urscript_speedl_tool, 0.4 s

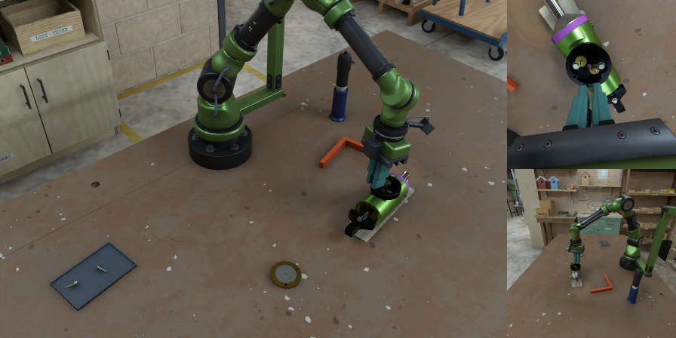R 271 762 846, -6 100 -3, 45 0 -89, 9. Camera 871, 0 65 76, 100 0 0

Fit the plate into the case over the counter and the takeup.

speedl(in_tool([-0.020, -0.016, 0.008, 0.00, 0.13, 0.00]), a=5)
rq_move(121)
